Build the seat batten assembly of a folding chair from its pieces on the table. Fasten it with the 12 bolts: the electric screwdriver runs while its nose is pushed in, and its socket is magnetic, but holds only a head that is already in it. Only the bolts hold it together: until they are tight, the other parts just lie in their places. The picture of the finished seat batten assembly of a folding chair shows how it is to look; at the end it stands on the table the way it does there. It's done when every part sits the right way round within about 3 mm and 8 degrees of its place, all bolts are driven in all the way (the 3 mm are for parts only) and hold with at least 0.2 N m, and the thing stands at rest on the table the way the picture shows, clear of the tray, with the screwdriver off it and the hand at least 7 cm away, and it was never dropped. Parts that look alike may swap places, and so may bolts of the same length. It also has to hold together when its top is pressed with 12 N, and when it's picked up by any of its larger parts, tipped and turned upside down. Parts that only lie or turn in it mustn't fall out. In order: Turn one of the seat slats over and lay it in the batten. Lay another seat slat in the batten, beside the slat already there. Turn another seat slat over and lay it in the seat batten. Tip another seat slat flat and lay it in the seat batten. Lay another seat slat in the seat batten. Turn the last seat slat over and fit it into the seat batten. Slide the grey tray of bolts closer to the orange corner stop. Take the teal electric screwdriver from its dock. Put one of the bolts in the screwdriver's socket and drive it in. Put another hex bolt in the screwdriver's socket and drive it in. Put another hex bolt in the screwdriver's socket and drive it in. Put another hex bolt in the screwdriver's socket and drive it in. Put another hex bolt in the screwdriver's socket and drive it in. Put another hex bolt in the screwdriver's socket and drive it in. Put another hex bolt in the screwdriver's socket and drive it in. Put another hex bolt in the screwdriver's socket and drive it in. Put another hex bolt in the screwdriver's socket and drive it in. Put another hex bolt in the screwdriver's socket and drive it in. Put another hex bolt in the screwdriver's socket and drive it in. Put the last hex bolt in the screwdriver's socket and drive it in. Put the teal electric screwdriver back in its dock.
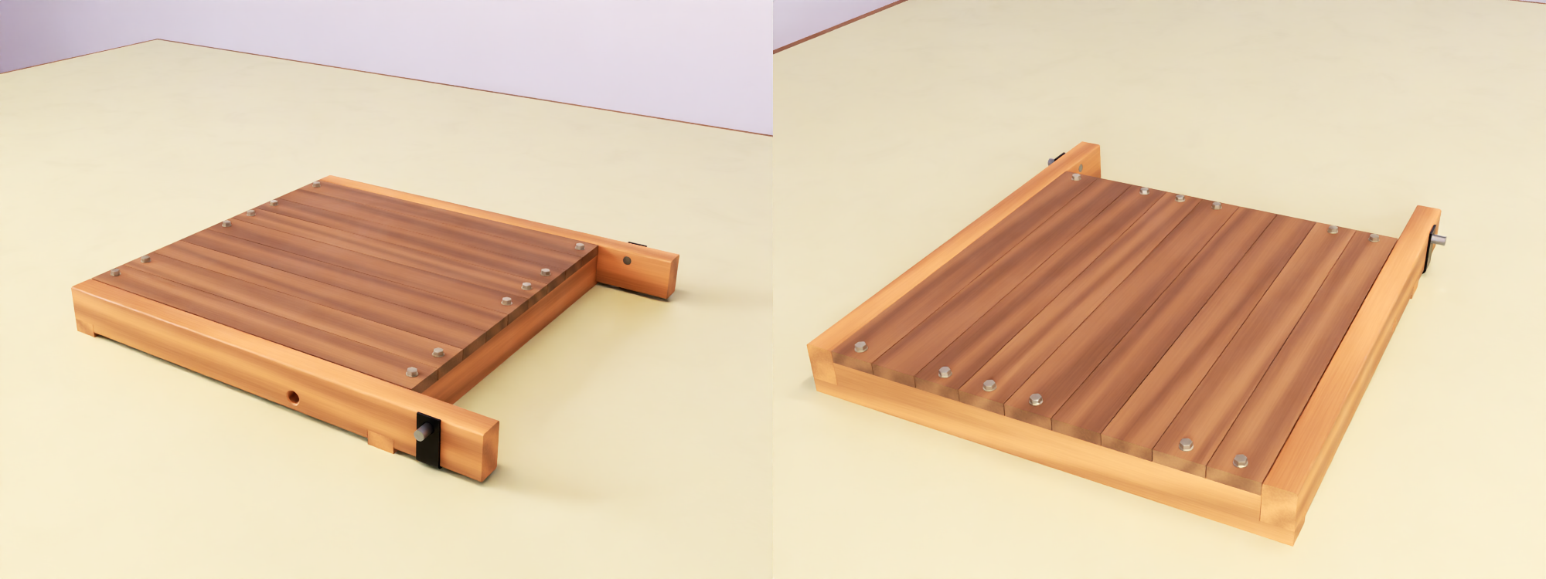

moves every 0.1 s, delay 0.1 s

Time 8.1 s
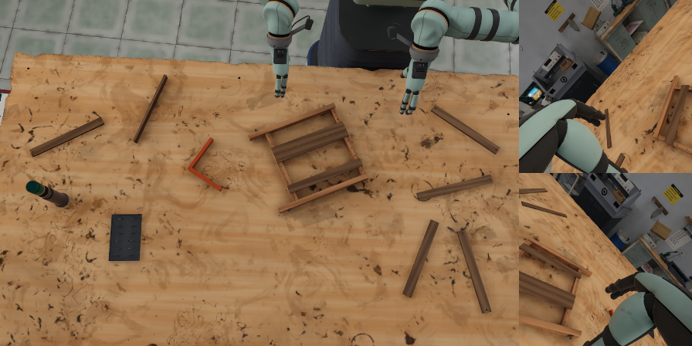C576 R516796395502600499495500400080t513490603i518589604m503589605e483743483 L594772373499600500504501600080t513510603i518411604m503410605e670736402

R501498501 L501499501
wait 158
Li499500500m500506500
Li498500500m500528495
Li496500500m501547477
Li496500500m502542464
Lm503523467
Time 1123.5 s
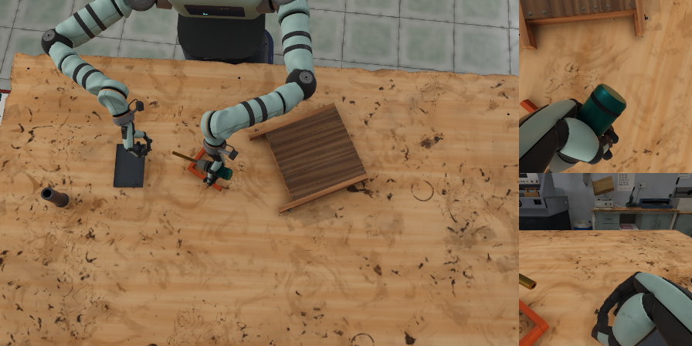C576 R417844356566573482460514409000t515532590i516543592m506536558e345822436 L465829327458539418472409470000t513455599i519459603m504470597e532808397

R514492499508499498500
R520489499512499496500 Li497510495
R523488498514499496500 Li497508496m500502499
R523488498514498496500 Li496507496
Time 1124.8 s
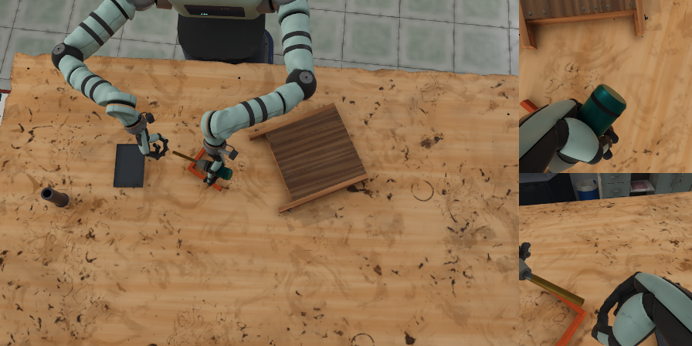C576 R431837355573569505465543417000t515533590i516543592m506536558e356817422 L465829327458539418472409470000t512455599i519460602m504470597e532808397

Lt507490495
Li498510495
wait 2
Li499512493
Li499513493
Li499512494m500501500
Li498511494
hold
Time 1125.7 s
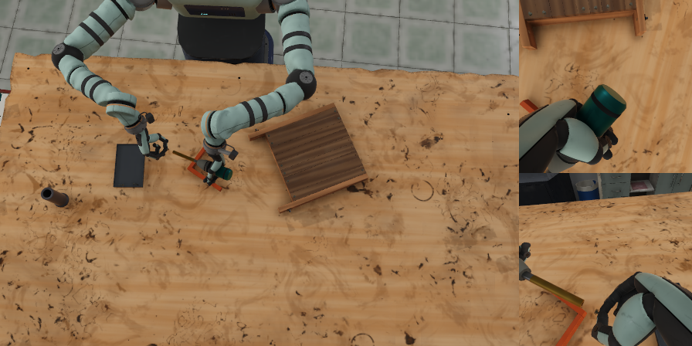C576 R431837355573569505465543417000t515533590i516543592m506536558e356817422 L465829327458539418472409470000t512455598i519460602m504469598e532808397

Li498510495
Li498508496m499502499
Li498509496
Li497508496m499503498
Li496504498m500504497
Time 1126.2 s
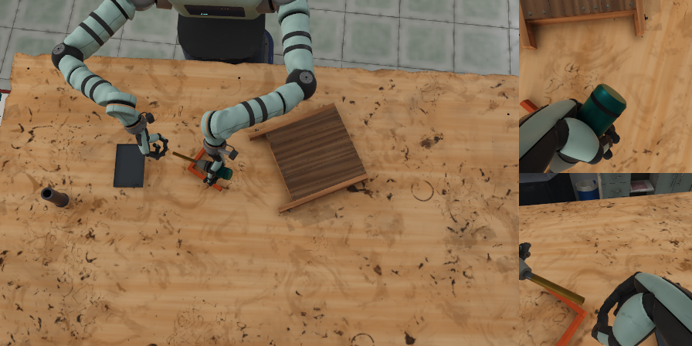C576 R431837355573569505465543417000t515533590i516543592m506536558e356817422 L465829327458539418472409470000t515455598i522460602m504469598e532808397

Lt505491496i496507497
Li497511495
Li497512494m500502499
Li497510495
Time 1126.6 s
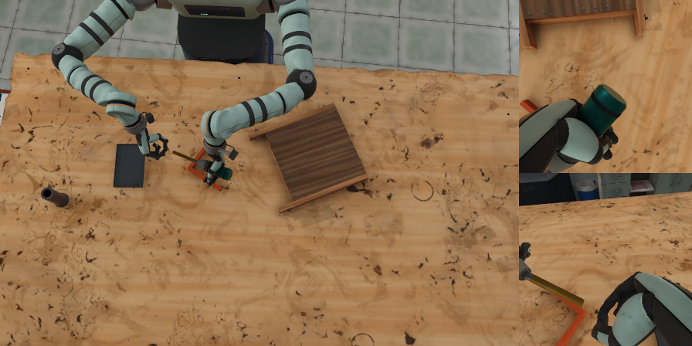C576 R431837355573569505465543417000t515533590i516543592m506536558e356817422 L465829327458539418472409470000t513456599i520460602m504470597e532808397

Lt505490495i496507496
Li496506497
Li497508496
Li498511494
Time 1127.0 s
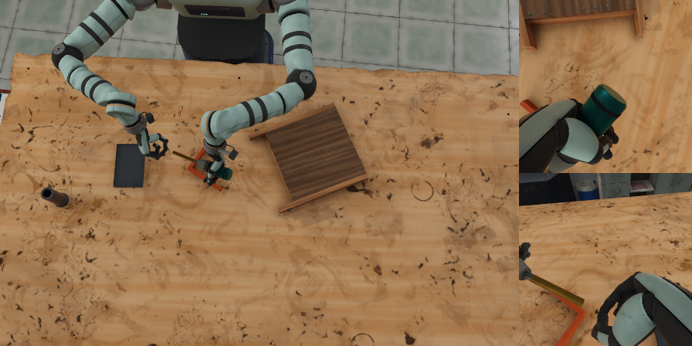C576 R431837355573569505465543417000t515533590i516543592m506536558e356817422 L465829327458539418472409470000t512455598i518459602m504469598e532808397

Lt506491496i497510495
Li497508496
Li497510495
Li497508497
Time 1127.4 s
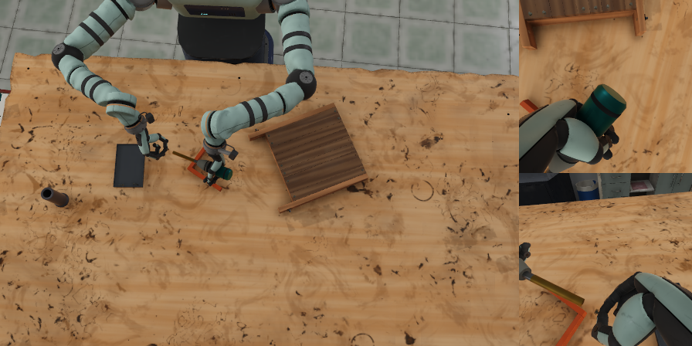C576 R431837355573569505465543417000t515533590i516543592m506536558e356817422 L465829327458539418472409470000t513455598i520460602m504469598e532808397

hold
hold
Li496507496
hold
Li496508496
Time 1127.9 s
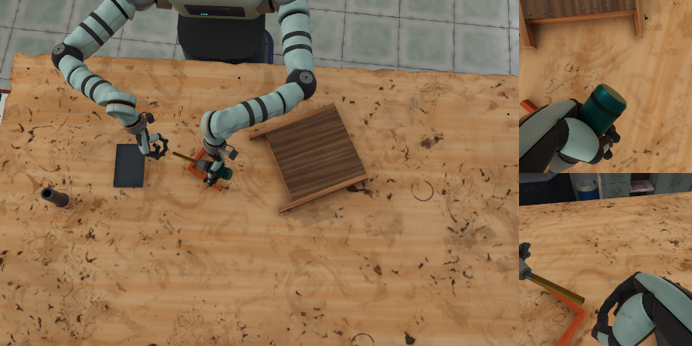C576 R431837355573569505465543417000t515533590i516543592m506536558e356817422 L465829327458539418472409470000t514455598i521459602m504469598e532808397

R502498500500501499500 Li496509495
R506497498499501497500
R508496497499501497500 Li497510495
R508495497499502498500 Li497511495
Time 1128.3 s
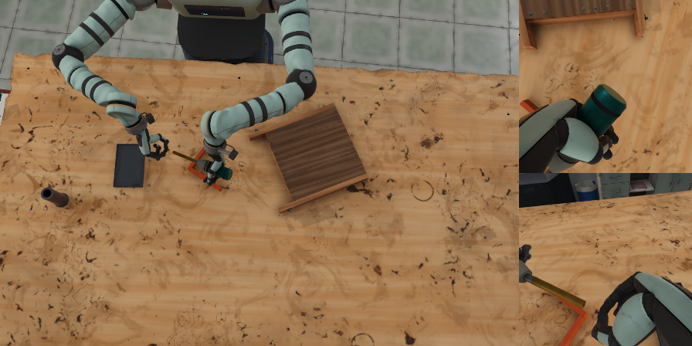C576 R433837354574567504466544417000t515533590i516543592m506536558e357818421 L465829327458539418472409470000t512455598i519459602m504469598e532808397

R506495498499501498500 Li498512494
R504496500499500499500
R502498501 Li497509495
R502499501
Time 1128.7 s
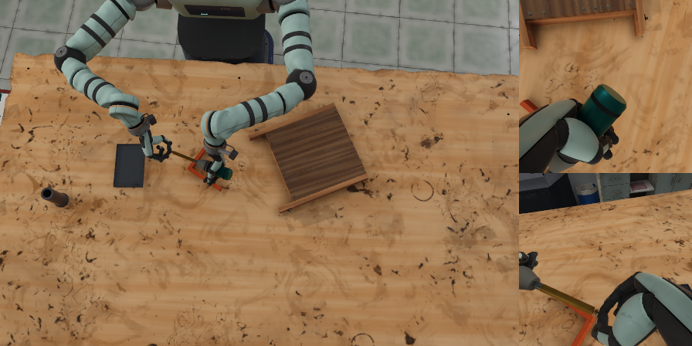C576 R435836353576565503465543417000t515533590i516543592m506536558e358818420 L465829327458539418472409470000t513456599i519460602m504469598e532808397

R502499501 Li497508496
R502499501 Li496505498
R502500502
Li496507497
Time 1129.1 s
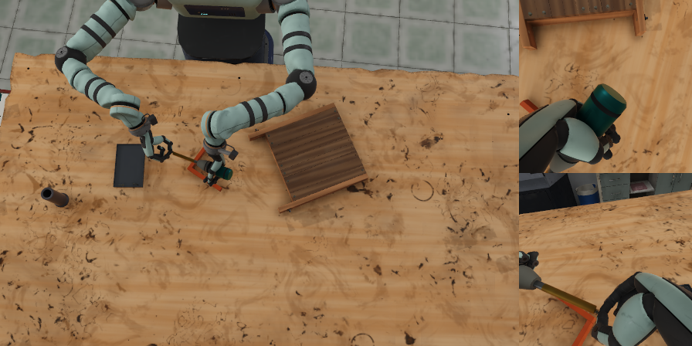C576 R435836353576565503465543417000t515533590i516543592m506536558e358818420 L465829327458539418472409470000t514455598i521459602m504469598e532808397

R501499502 Li496510495
R501499502
Li496508496
Lt504491496i495506497
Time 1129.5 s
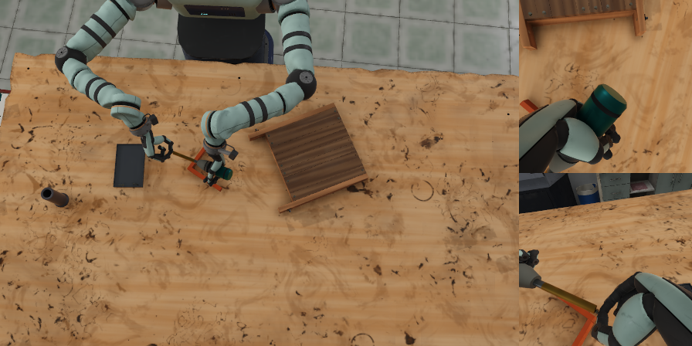C576 R436837353576565503465543417000t515533590i516543592m506536558e358818420 L465829327458539418472409470000t514455598i522460602m504469598e532808397

R501498501500500501500 Li496507496
R501497501501498504500 Li496510495
R501496501502497506500
R501496500503497507500 Li496507497
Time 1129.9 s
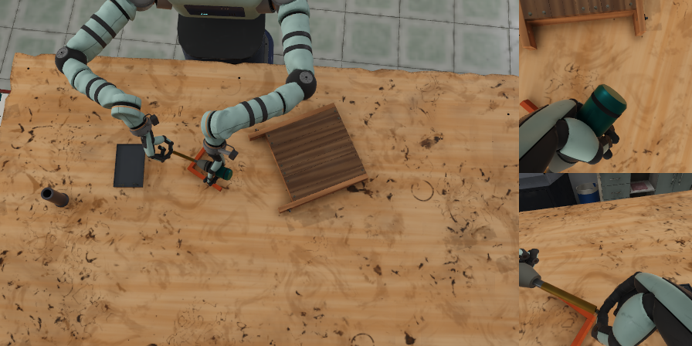C576 R435837353573568505465543417000t515533590i516543592m506536558e360817419 L465829327458539418472409471000t514455599i522460602m504469598e532808397

R501497500503496508500
R501496501502496508500
R501495501502496508500 Li496510494
R501495500503496508500 Li497511494
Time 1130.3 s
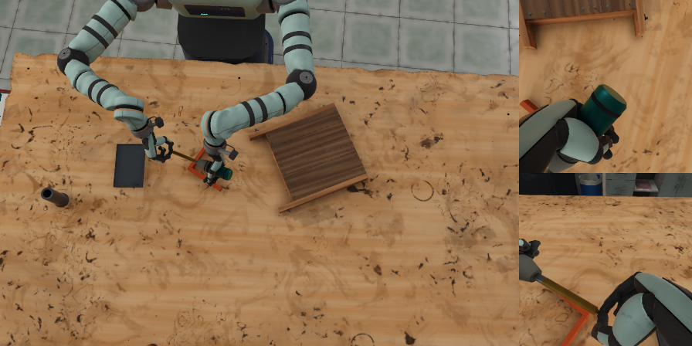C576 R435836353564576512465543417000t515533590i516543592m506536558e363813416 L465829327458539418472409470000t513455598i520459602m504469598e532808397

R502496500503497507500
R502496500502497507500
R501497501502497507500 Li498512494
R501498501502497506500
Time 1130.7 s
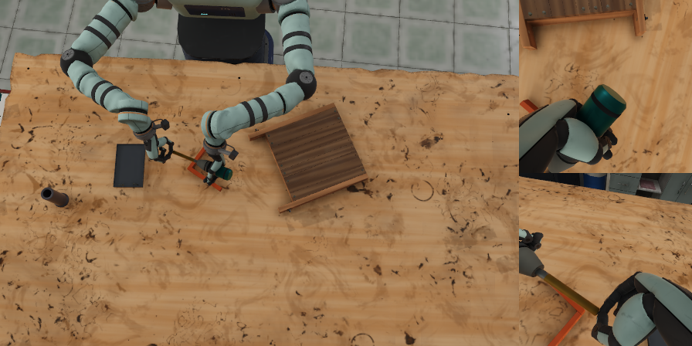C576 R435835353555582518465542417000t515532590i516543592m506536558e368809413 L465829327458539418472409470000t511456599i517460602m504469598e532808397

R501497501501498504500 Lt507490495
Li497510495
Li497509495
hold
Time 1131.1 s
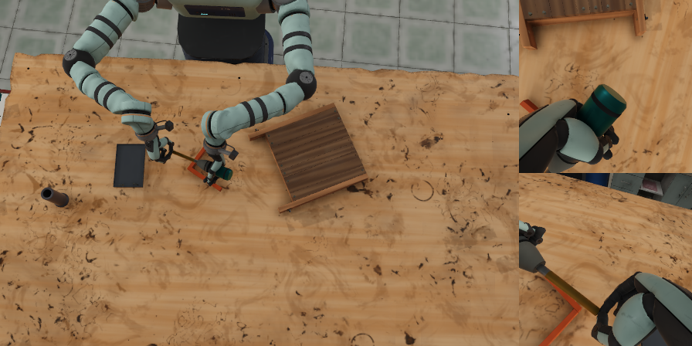C576 R435835353551584521465542416000t515532590i516543592m506536558e369808412 L465829327458539418472409470000t513455598i520460602m504469598e532808397

R499499502499501498500 Lt505491496i497509496
R498500502497503493500
R495501504496505490500 Li498511494
R492501506496505489500 Lt509489495i500513493
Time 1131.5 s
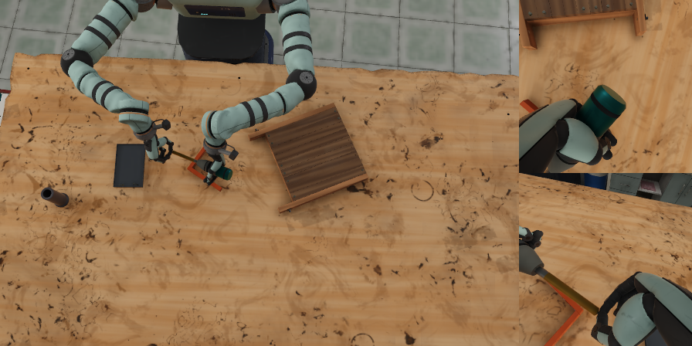C576 R434836353559580516465542416000t515532590i516543592m506536558e365811415 L465829327458539418472409470000t510456599i516460602m504470597e532808397

R491501507497505490500t500502499
R491501507498504493500 Lt507489495i499510494
R494500505498502496500t500501500 Li498510495
Ri500498499
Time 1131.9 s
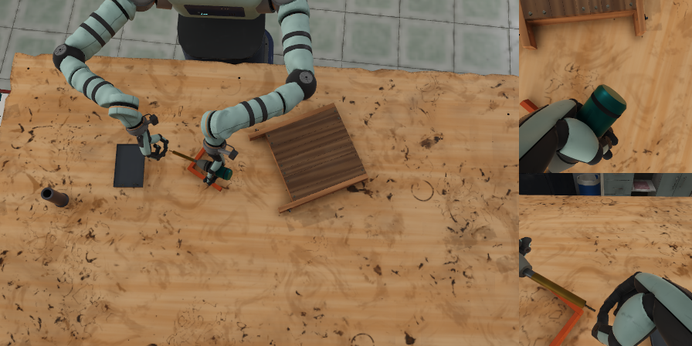C576 R431837355568573509465543417000t515533590i516542591m506536558e358814420 L465829327458539418472409470000t512456599i518461601m504470597e532808397

R500499501
Li498509495
hold
Li498510495
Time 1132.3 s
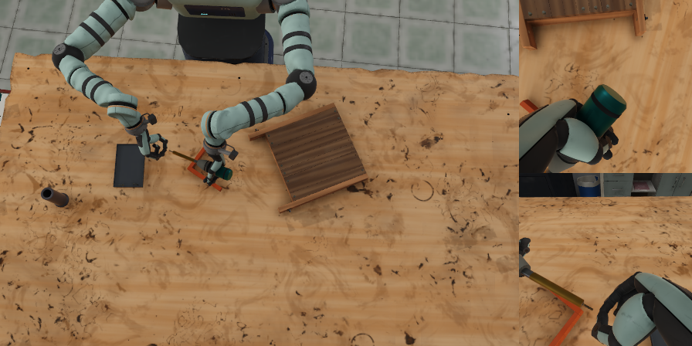C576 R431837355568573509465543417000t515533590i516542591m506536558e358814421 L465829327458539418472409470000t512456599i518460602m504469598e532808397

Li498511495
hold
Li498510495
Li497508495
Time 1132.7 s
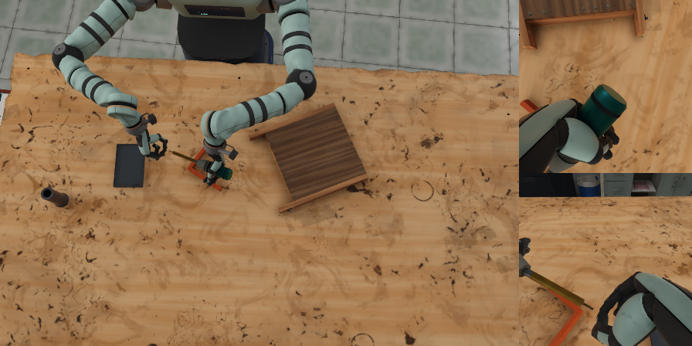C576 R431837355568573509465543417000t515533590i516542591m506536558e358814421 L465829327458539418472409470000t513456599i519460602m504469598e532808397

hold
Li498509495
Li497508496
Li498510495
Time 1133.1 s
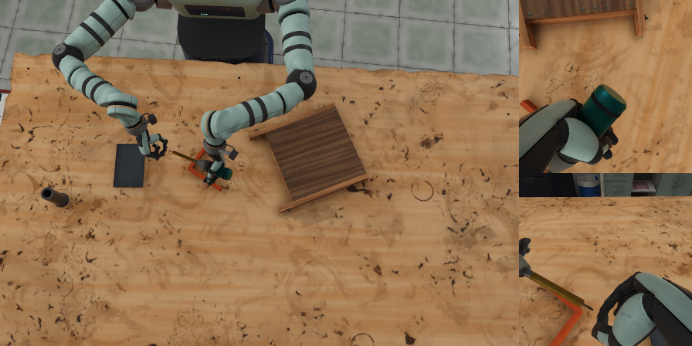C576 R431837355568573509465543417000t515533590i516542591m506536558e358814421 L465829327458539418472409470000t510456599i516460601m504469597e532808397

Li500512494
hold
Li498510495
Li498509495
Li498509496
